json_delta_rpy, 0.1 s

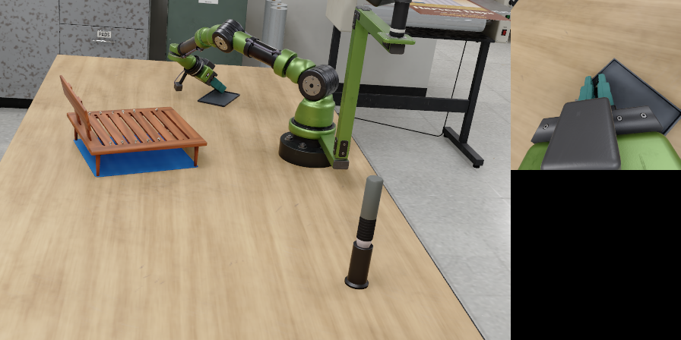R 215 -527 21, -70 -37 -61, -47 88 0, 12. Camera 432 1802 748, -14 -90 -40, -99 11 10

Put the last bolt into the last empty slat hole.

{"arm": {"grip": 0.00}}
